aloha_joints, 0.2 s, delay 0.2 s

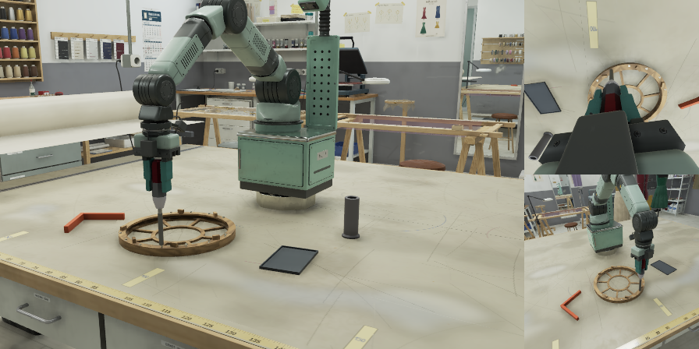R joints -3 51 -2 79 2 50 -12, 579 -15 176, 0 0 -100, 21 -98 0, 32. Camera 1460 827 465, -83 -52 -22, -53 85 0
[-0.050, 0.893, -0.038, 1.384, 0.037, 0.865, -0.209, 0.34]

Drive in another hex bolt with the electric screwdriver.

[-0.048, 0.893, -0.038, 1.393, 0.037, 0.856, -0.211, 0.00]
